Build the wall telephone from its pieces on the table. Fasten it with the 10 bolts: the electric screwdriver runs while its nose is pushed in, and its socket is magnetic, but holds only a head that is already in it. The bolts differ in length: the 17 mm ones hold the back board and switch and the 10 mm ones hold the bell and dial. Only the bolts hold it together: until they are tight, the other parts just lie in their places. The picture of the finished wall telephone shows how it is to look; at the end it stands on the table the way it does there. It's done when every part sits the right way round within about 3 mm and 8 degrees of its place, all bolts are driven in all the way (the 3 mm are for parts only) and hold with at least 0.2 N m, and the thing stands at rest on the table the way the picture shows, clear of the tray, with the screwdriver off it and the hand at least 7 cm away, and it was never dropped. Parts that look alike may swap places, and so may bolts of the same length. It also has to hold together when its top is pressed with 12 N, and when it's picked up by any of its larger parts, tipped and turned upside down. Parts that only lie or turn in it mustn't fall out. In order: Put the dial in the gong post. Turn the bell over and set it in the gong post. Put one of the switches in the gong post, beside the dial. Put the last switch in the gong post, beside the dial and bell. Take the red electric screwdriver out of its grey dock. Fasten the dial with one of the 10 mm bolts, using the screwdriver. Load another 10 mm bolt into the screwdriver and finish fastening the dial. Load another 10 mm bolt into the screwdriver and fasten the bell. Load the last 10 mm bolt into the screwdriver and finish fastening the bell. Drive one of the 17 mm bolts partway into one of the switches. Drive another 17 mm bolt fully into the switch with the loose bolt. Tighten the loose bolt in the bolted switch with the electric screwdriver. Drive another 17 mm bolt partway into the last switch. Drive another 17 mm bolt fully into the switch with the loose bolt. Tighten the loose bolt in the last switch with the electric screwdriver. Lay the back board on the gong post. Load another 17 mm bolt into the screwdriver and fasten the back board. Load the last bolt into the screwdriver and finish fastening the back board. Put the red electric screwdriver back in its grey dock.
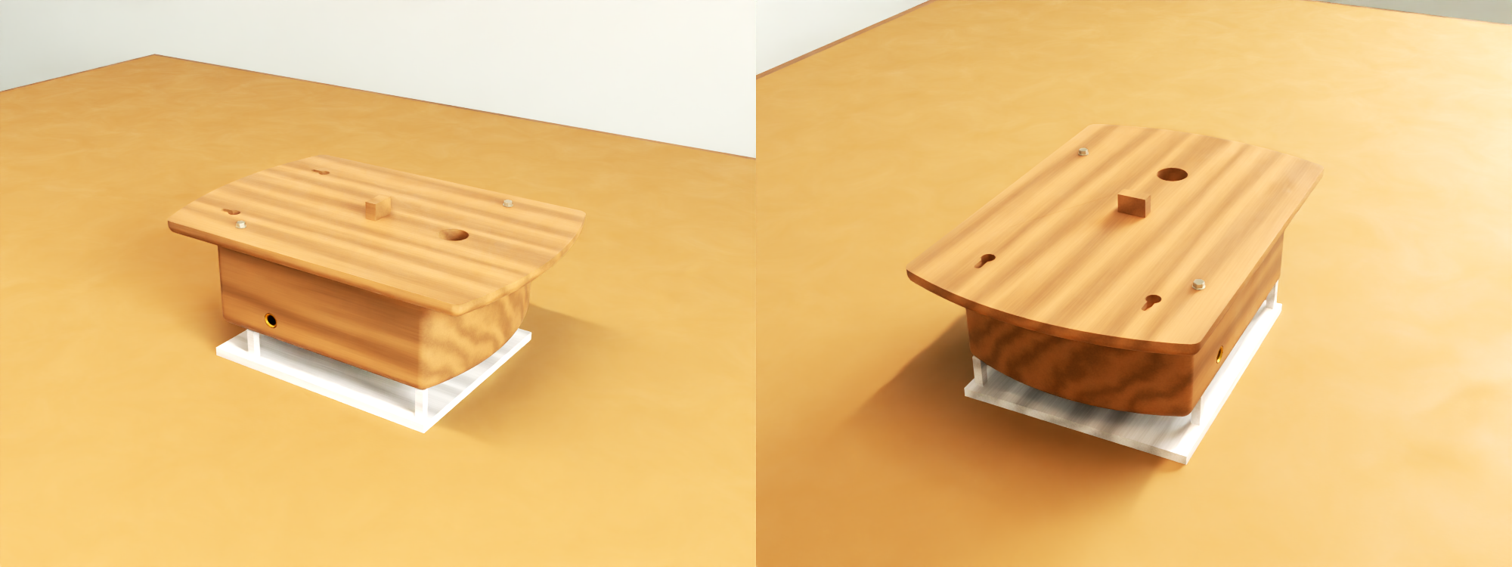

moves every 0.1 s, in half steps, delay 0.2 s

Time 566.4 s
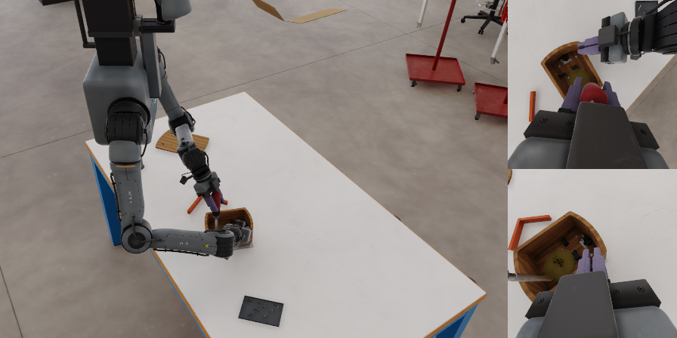C540 R501854579524563574595500469008e414793513 L476824579539590481455501411040e432796674

hold
hold
hold
hold
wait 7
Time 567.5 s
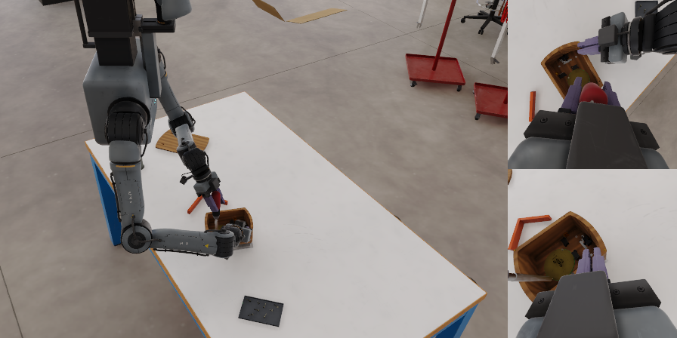C540 R501854579524563574595500469008e414793513 L476824579539590481455501411040e432796674

hold
hold
hold
hold
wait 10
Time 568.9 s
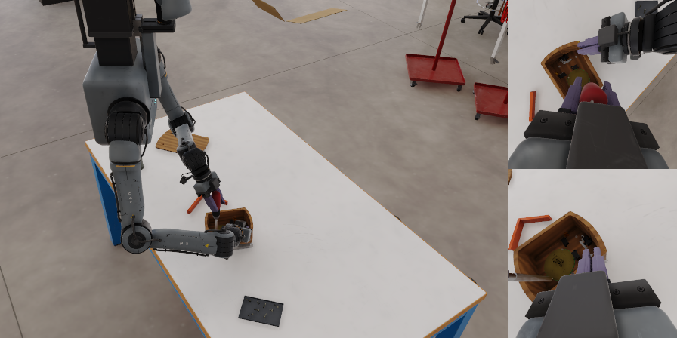C540 R501854579524563574595500469008e414793513 L476824579539590481455501411040e432796674

hold
hold
hold
hold
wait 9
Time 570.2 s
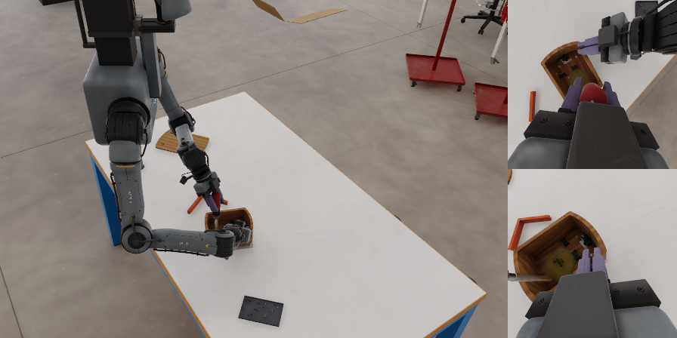C540 R501854579524563574595500469008e414793513 L476824579539590481455501411040e432796674

hold
hold
hold
hold
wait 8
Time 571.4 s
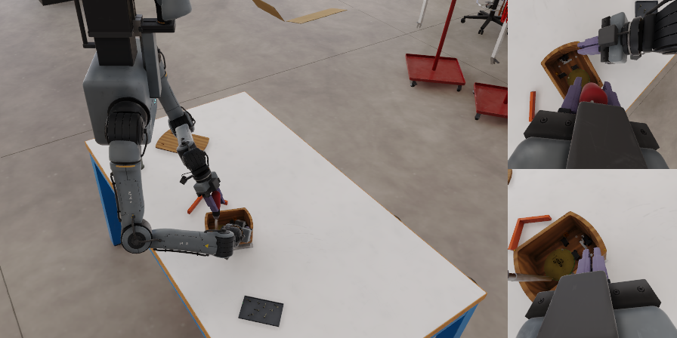C540 R501854579524563574595500469008e414793513 L476824579539590481455501411040e432796674

hold
hold
hold
hold
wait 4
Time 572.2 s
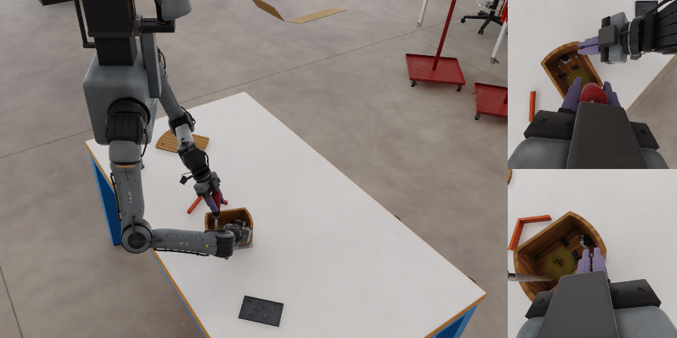C540 R501854579524563574595500469008e414793513 L476824579539590481455501411040e432796674

hold
hold
hold
hold
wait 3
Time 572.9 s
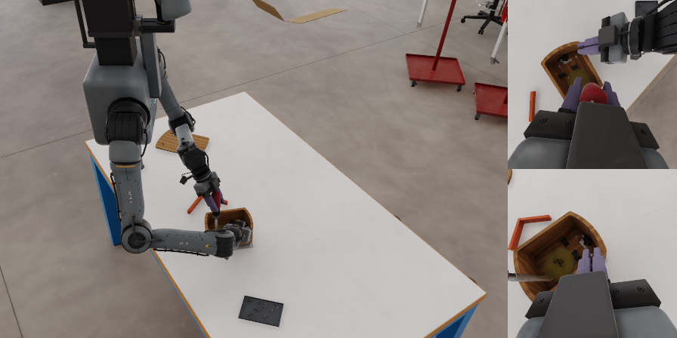C540 R501854579524563574595500469008e414793513 L476824579539590481455501411040e432796674

hold
hold
hold
hold
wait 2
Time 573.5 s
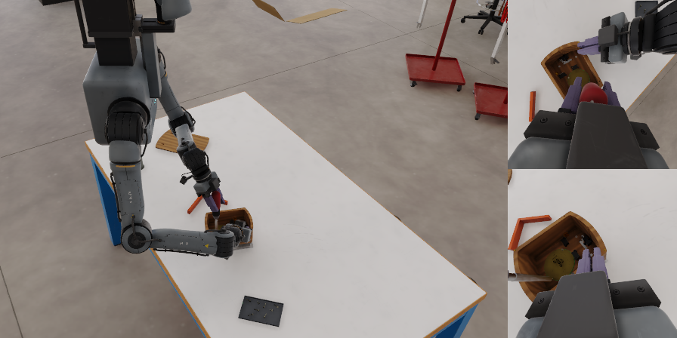C540 R501854579524563574595500469008e414793513 L476824579539590481455501411040e432796674

hold
hold
hold
hold
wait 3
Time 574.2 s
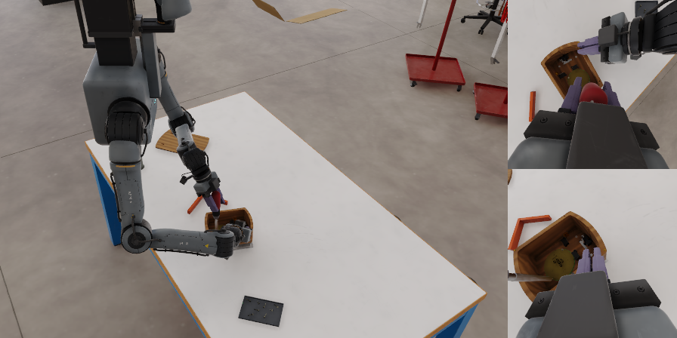C540 R501854579524563574595500469008e414793513 L476824579539590481455501411040e432796674

hold
hold
hold
hold
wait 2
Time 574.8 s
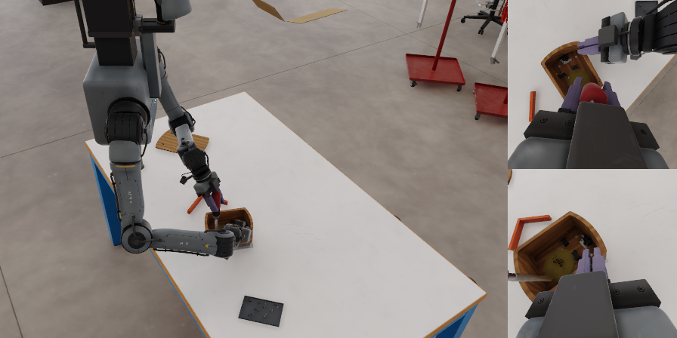C540 R501854579524563574595500469008e414793513 L476824579539590481455501411040e432796674

hold
hold
hold
hold
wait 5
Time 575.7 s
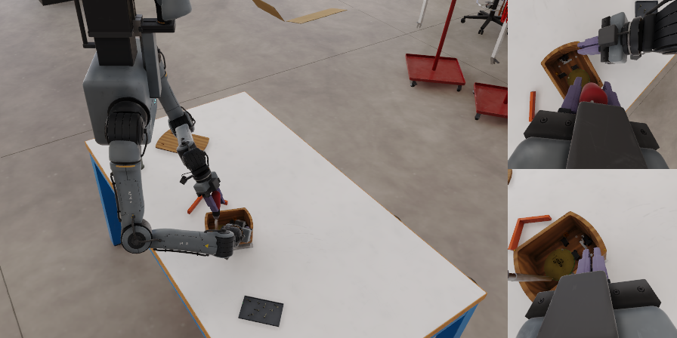C540 R501854579524563574595500469008e414793513 L476824579539590481455501411040e432796674

hold
hold
hold
hold
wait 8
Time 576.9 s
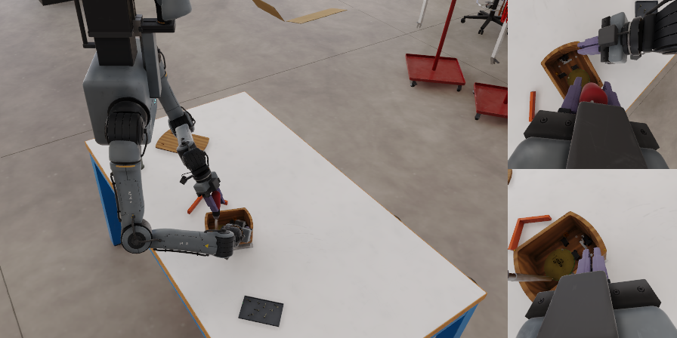C540 R501854579524563574595500469008e414793513 L476824579539590481455501411040e432796674

hold
hold
hold
hold
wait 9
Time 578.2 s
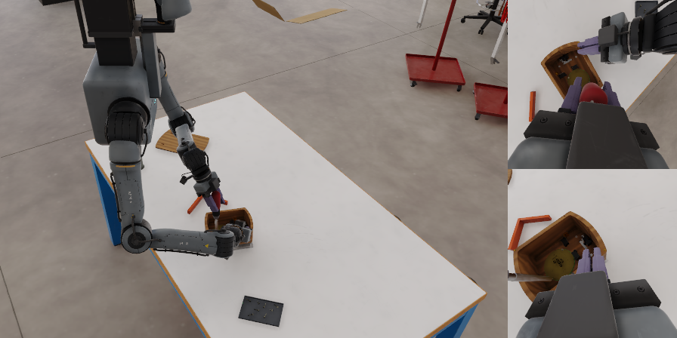C540 R501854579524563574595500469008e414793513 L476824579539590481455501411040e432796674

hold
hold
hold
hold
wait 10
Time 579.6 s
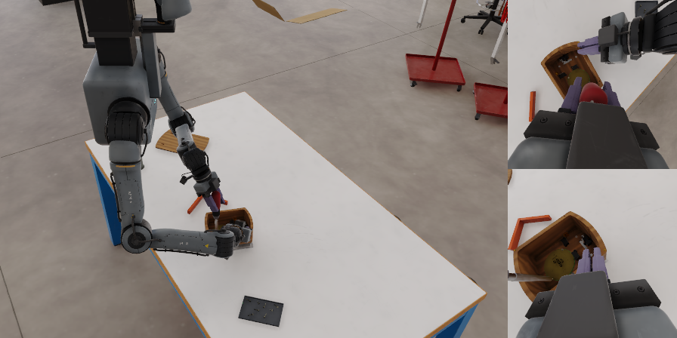C540 R501854579524563574595500469008e414793513 L476824579539590481455501411040e432796674

hold
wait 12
L498506501
L498514501
L497512502
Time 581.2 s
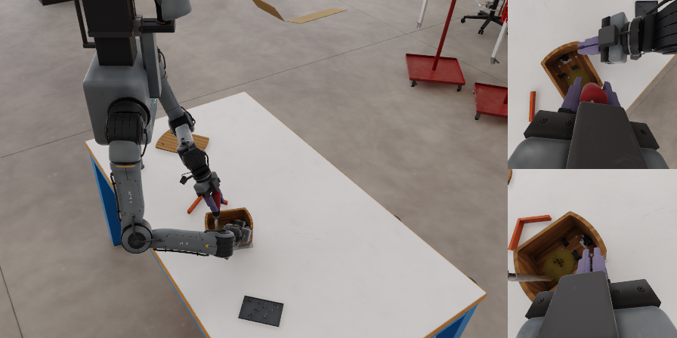C540 R501854579524563574595500469008e414793513 L476824579539590481455501411040e431796674

L497506502
L498504501
L501506502
L501506502
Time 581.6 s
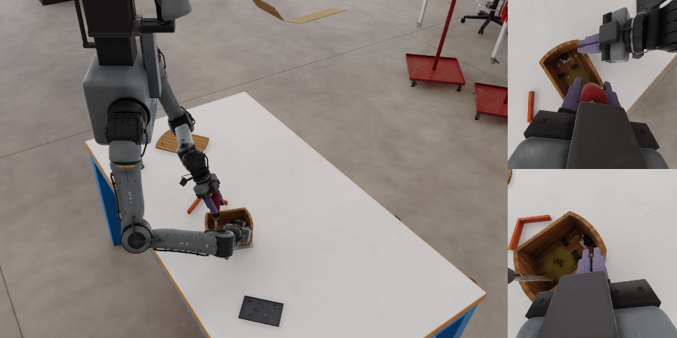C540 R501854579524563574595500469008e414793513 L475826579539590481455501411040e431797675

L498506501
L498506501
hold
hold
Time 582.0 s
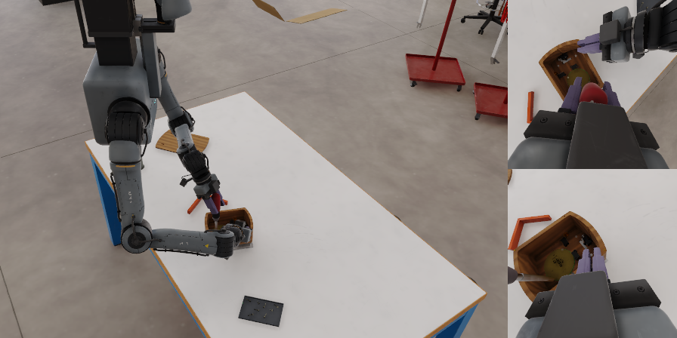C540 R501854579524563574595500469008e414793513 L475827579540590481455501411040e431797675

hold
hold
hold
hold
hold
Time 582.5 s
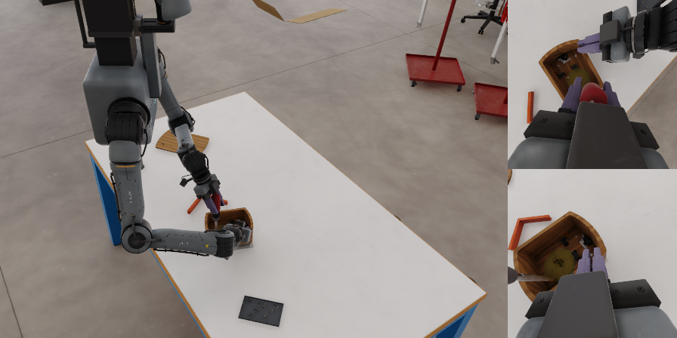C540 R501854579524563574595500469008e414793513 L475827579539590481455501411040e431797675

hold
hold
hold
hold
hold
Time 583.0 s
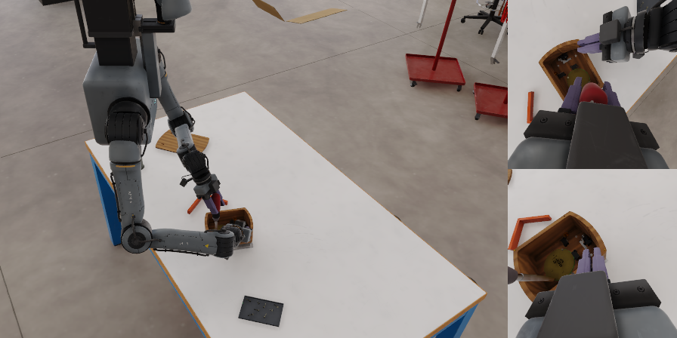C540 R501854579524563574595500469008e414793513 L475827579539590481455501411040e431797675

hold
hold
hold
L499500503
L499496503
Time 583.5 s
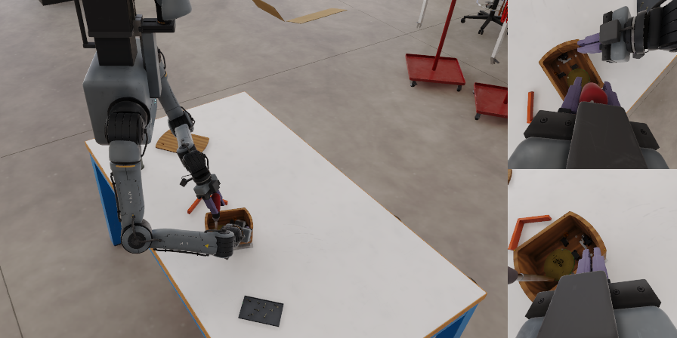C540 R501854579524563574595500469008e414793513 L475827579539590481455501411040e431797675

L498498504
hold
L501498497
L502498496
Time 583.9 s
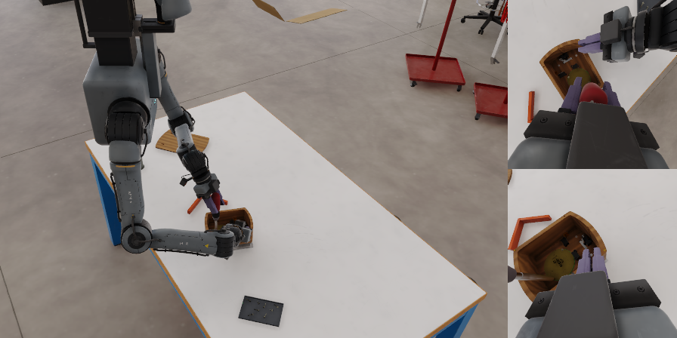C540 R501854579524563574595500469008e414793513 L475827579539590481455501411040e431797675

L501498502
L500498504
L497498499
L497500495
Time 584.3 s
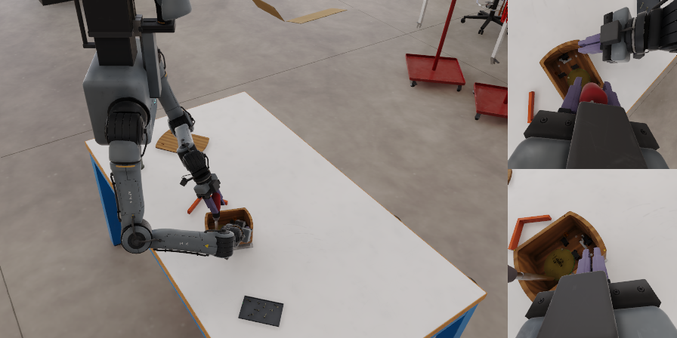C540 R501854579524563574595500469008e414793513 L476826580539590481455501411040e431797675

L502500499
hold
L498500504
L492500502
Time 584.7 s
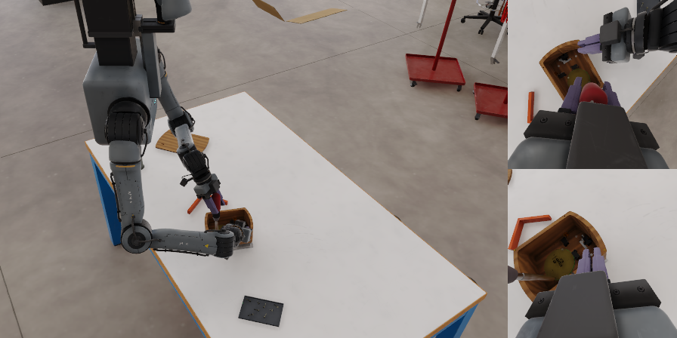C540 R501854579524563574595500469008e414793513 L476827579539590481455501411040e431797675

L496500498
L502500496501500502500
L501498502
L497498506
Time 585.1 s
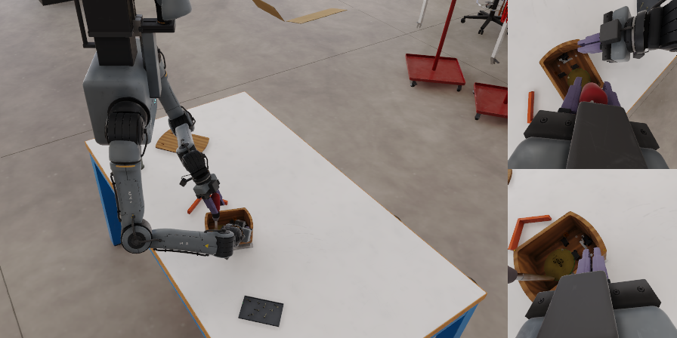C540 R501854579524563574595500469008e414793513 L476827579539590481455501411040e431797675

L494500501
L495500496
L502502499
L506502503
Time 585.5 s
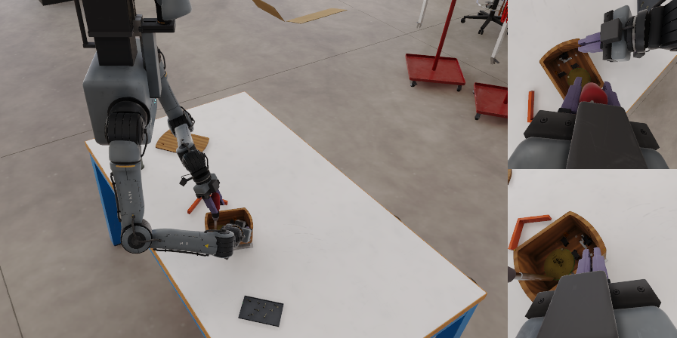C540 R501854579524563574595500469008e414793513 L475827579539590481455501411040e431797675

L499502505
L490502503
L496500500
L502502499
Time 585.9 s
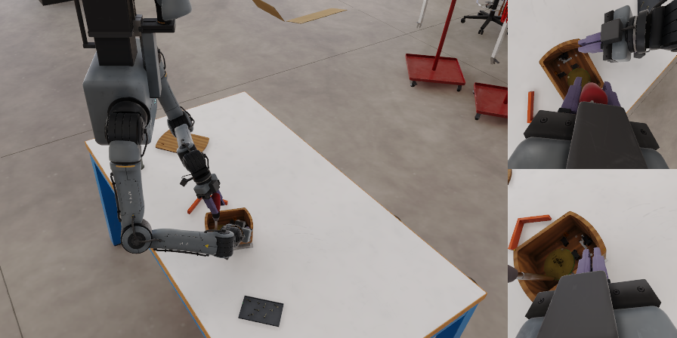C540 R501854579524563574595500469008e414793513 L475827579540590480455501411040e431797676

hold
hold
hold
hold
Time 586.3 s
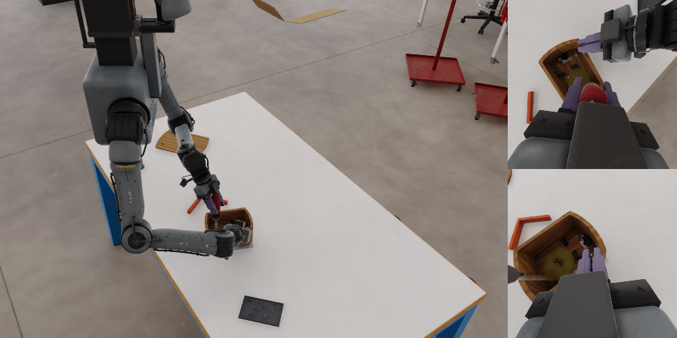C540 R501854579524563574595500469008e414793513 L475827579539590481455501411040e431797675

hold
hold
hold
L498498501501500502500
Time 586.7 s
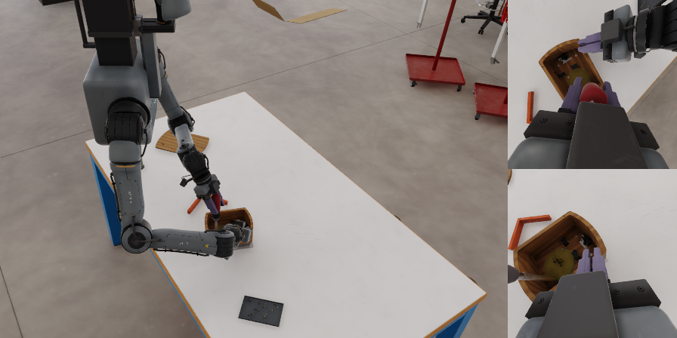C540 R501854579524563574595500469008e414793513 L475827579539590481455501411040e431797675

hold
hold
hold
hold
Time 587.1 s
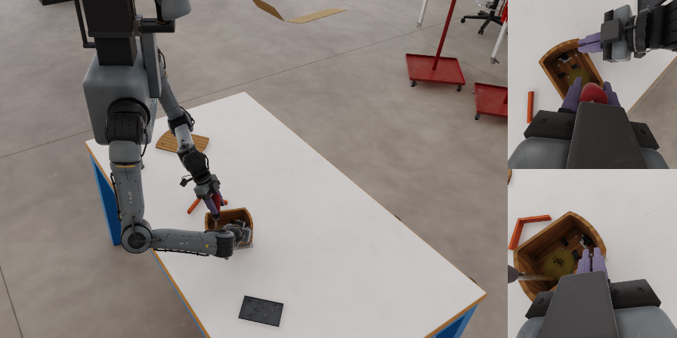C540 R501854579524563574595500469008e414793513 L475827579539590481455501411040e430797675

hold
hold
hold
hold
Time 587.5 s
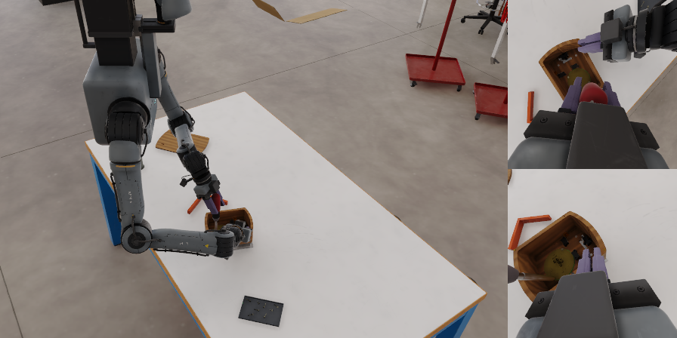C540 R501854579524563574595500469008e414793513 L475827579539590481455501411040e430797675

hold
hold
L498502501
L500506500
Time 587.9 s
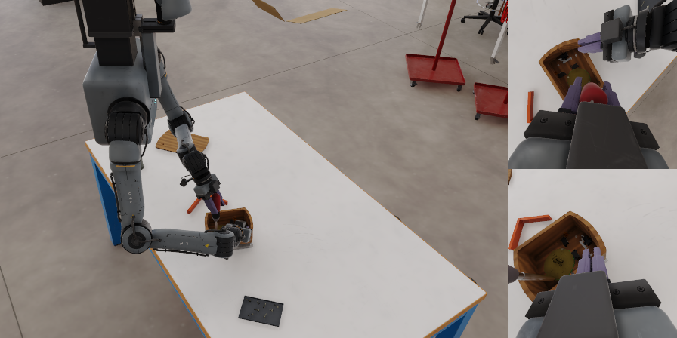C540 R501854579524563574595500469008e414793513 L475827579539590481455501411040e431797675

L499506498
L499506498
L498506501
L498510501
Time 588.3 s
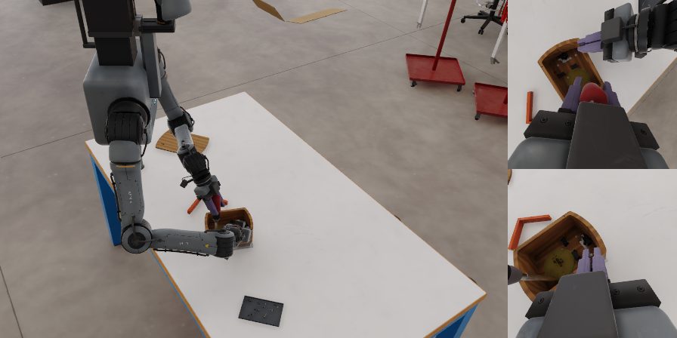C540 R501854579524563574595500469008e414793513 L476829579539590481455501411040e430797675

L498512501
L498512501
L498512501
hold
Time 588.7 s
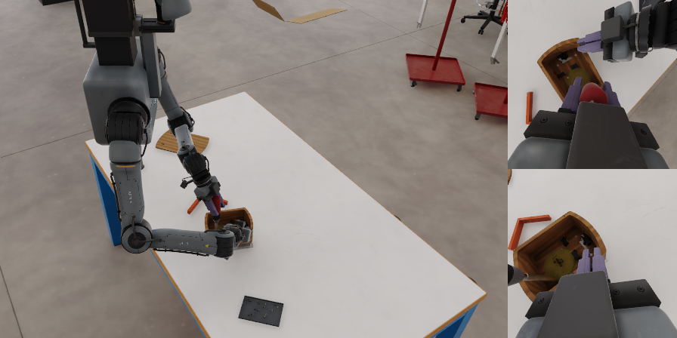C540 R501854579524563574595500469008e414793513 L476829579539590481455501411040e430797675

L499510503
hold
hold
hold
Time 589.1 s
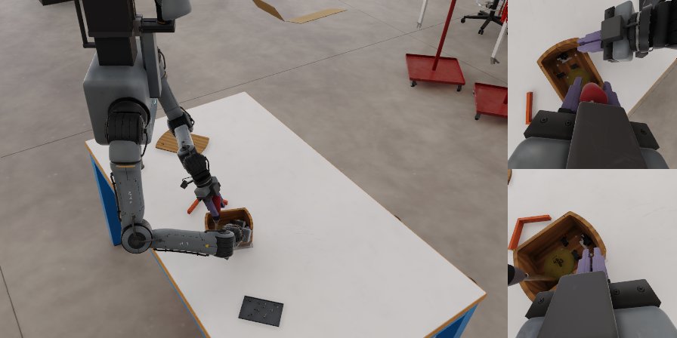C540 R501854579524563574595500469008e414793513 L476830579539590481455501411040e430797675

hold
L498510501
hold
hold
